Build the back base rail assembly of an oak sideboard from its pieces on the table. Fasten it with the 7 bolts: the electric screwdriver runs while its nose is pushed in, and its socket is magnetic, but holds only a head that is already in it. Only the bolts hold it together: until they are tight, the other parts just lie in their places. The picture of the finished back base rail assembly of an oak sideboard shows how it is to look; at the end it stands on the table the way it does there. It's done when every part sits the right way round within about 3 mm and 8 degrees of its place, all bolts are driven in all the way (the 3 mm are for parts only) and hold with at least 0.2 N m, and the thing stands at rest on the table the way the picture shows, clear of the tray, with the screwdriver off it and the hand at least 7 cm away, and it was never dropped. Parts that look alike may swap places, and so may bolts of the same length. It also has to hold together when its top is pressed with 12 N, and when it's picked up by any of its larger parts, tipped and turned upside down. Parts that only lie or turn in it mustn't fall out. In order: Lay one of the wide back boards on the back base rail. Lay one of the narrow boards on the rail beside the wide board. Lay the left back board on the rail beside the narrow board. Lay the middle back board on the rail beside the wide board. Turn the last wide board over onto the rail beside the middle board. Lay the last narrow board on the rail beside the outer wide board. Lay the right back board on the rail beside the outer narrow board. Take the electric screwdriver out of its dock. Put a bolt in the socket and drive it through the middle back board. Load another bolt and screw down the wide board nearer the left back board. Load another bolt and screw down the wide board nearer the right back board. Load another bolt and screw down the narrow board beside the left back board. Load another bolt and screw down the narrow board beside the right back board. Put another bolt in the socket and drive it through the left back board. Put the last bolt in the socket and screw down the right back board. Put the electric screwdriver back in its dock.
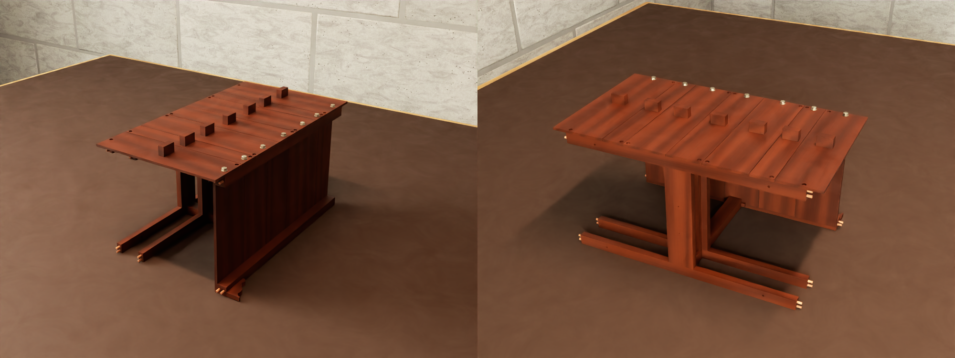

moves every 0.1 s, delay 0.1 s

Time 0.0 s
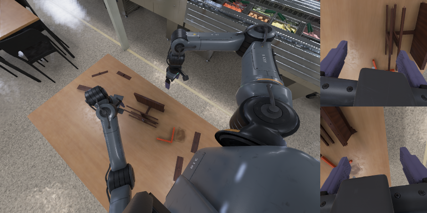C569 R521653352499600500562501578094e592573345 L436656302505600500561497579094e461629221 E448569

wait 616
E513500
E539499
E574499
E605498
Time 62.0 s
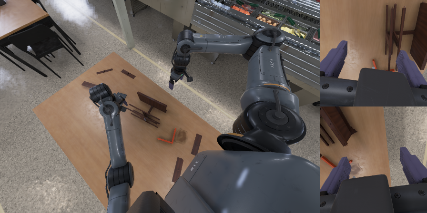C569 R528653351499600500567501575094e597573340 L439656306505600500566497575094e460629223 E456569

E625498
E631498
E621499
E598499
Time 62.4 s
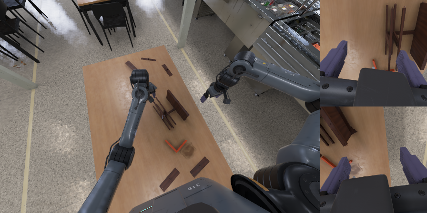C568 R579651326499600500594501535094e635571284 L479654327504600497593497536094e459627245 E487568

E563499
hold
hold
hold
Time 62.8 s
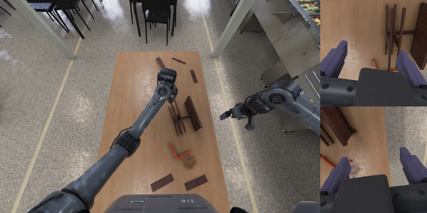C568 R602654295499600501600501501094e641573236 L509656329503600496600497502094e462629259 E500568

hold
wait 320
B499501498
B491504488
B478509470
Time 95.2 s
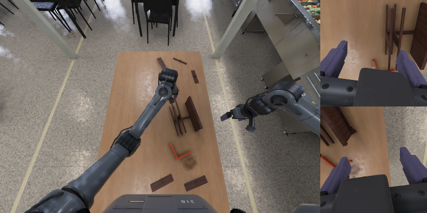C568 R603654293499600501600501500094e640573233 L510656329503600496600497501094e462629259 E500568

B466514454
B460516447
B463516450
B472512462
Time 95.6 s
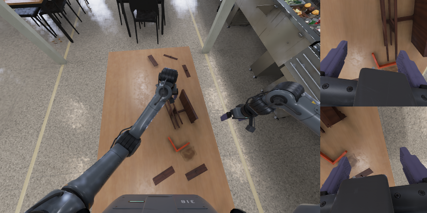C568 R606653288499600501600501499094e644572229 L514655325503600496600497500094e465628256 E500568

B485506480
B491502488
B484503479
B470506462
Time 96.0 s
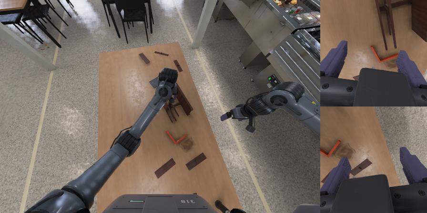C568 R603653291499600501600501500094e641572227 L511655327503600496600497501094e463628255 E500568

B460509449
B457509446
B463508454
B476505470
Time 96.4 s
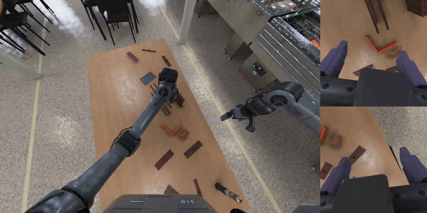C568 R605654286499600501600501499094e642574227 L513657323503600496600497500094e464630254 E500568

B490502487
B490500486
B477499471
B463500454
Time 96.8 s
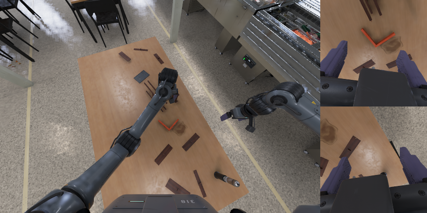C567 R603653291499600501600501500094e641573230 L511656327503600496600497501094e463629256 E500568

B457501446
B460501449
B469500462
B484500481
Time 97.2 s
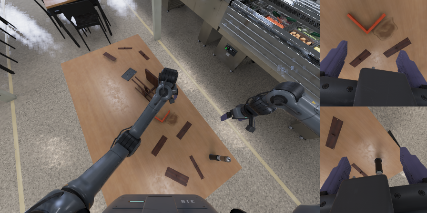C568 R607653284499600501600501497094e644572222 L516656323503600496600497499094e467628253 E500568

hold
hold
hold
hold
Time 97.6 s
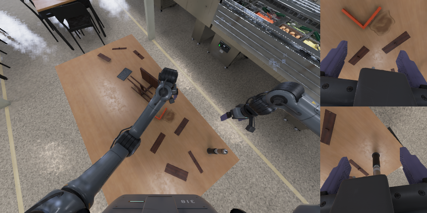C568 R603654290499600501600501500094e641574230 L511656326503600496600497501094e463630255 E500568

hold
hold
hold
hold
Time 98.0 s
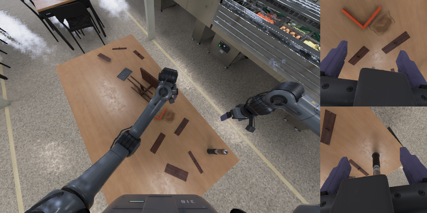C568 R603654289499600501600501500094e641574230 L511657325503600496600497501094e463630255 E500568

hold
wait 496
R499500501501499500500 L499504501501501500500
R497501504502497501500 L497508502503501501494
R494501508504494502500 L494517503507502502500
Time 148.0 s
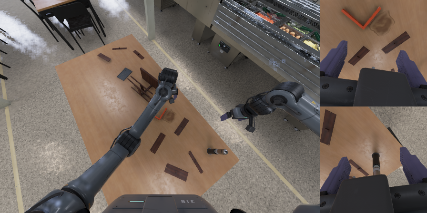C568 R603654289499600501600501500094e641574230 L511657326503600497600497500094e463630255 E500568

R491500512507491503500 L492525505510504502487
R488500515509488503500 L490532505512506503500
R486500517510487504500 L489535504514507504483
R484500518510487504500 L487537501514508505500
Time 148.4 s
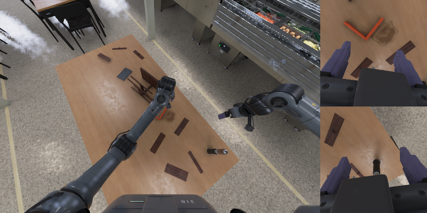C568 R599654295493599512599505517094e642574228 L507669328499599513600502493075e454637249 E500568

R484500518511487504500 L487537496512509505491
R483500518512487505500 L487534491509511506500
R483500518512487505500 L488530487507512506491
R483500518512487505500 L489526482504513506500
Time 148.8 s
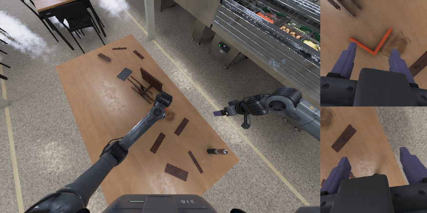C568 R593655301485596524594506534094e642574226 L502683326495596528598511481063e444641244 E500568

R483499519513488505500 L490522477500514506492
R482499519514489505500 L492520473498515505500
R481498518514489505500 L492519471496515505493
R480498517515490506500 L492517470495515504500
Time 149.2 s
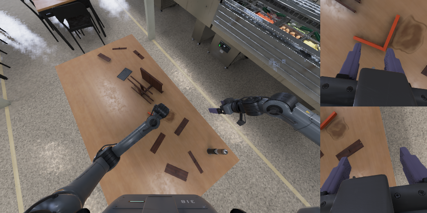C568 R586655309472588538585504552094e643575225 L497694317493595532590520461046e434645237 E500568

R482499518515492506500 L493516471495515503493
R483499518515493506500 L493518471495515503500
R483498520516494506500 L493519472495516503494
R483497521516496506500 L492521471496516503500
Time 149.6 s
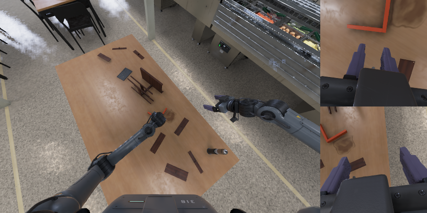C568 R578655318458573554577497564094e643578224 L493702302494597526575521438026e428648224 E500568

R483496521517498506500 L492522469496516503496
R485497521517501506500 L492523468496516503500
R487498521516504506500 L494522468496517503500
R491498523515507505500 L494520467496517503500
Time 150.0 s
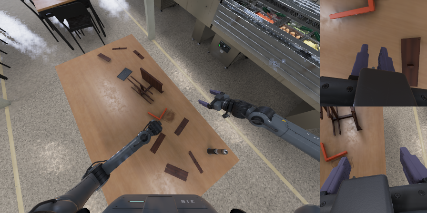C568 R572654326452557567576488564094e642582225 L490711290495598522559520422022e423649217 E500568

R495498524514509504500e492516512 L494518467496516502500
R499499523511512504500 L493516468495516502500
R502499523508515503500 L493514469495516502500
R505501521504517502500 L492512468494516502500
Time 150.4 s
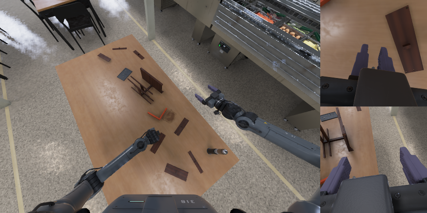C568 R569655337461538584586481548094e637591231 L487720274497599515534516407022e416648208 E500568

R507501519501518501500 L491511467493516502500
R510502515497518500500 L491509466493515502500
R511502512495517500500 L491507466493515501500
R512502509493516499500 L492504468493514501500
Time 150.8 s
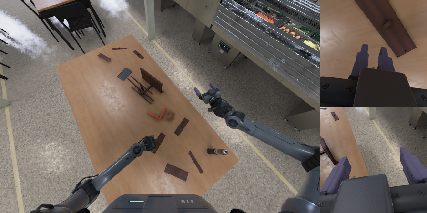C568 R572655345484538591595482524094e633596236 L483724259496600507510507401022e414648198 E500568

R512504506490516499500 L492503471493512501500
R510503504490514499500e495498513 L495501479494509501500
R509503502490512499500 L496499487496505500500
R507502501492509500500 L498499493498502500500
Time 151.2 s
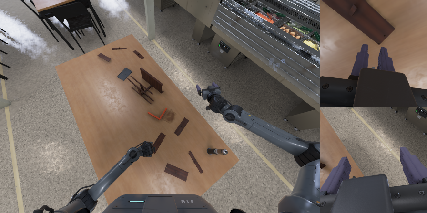C568 R575656348502548587598483507094e632596240 L479725248496600499494498400022e415647191 E500568

R504501500495505500500
R502501499497502500500
hold
hold
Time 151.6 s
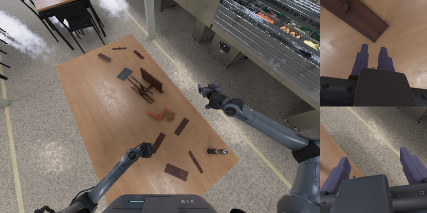C568 R577656348510556583599483499094e631596242 L479724246496600497493497400022e416647189 E500568

hold
hold
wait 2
B501501495
B503503483
